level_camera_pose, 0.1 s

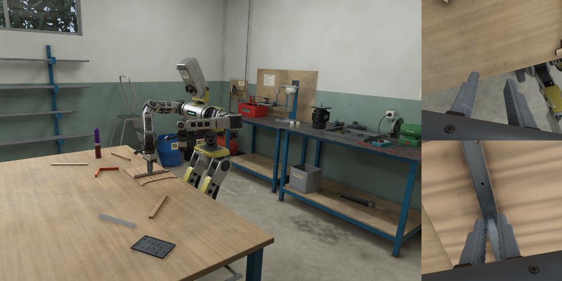R -368 670 1788, 0 100 0, -59 0 81, 16. L -148 536 1616, 0 100 0, -11 0 99, 34. Base. Camera 708, 1 25 97, 100 -3 0
R408667697500600500441500581016 L463634654500600500489500599034 B500500500

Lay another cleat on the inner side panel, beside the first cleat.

R408665697500600500441500581016 L462635651500600499484501599039
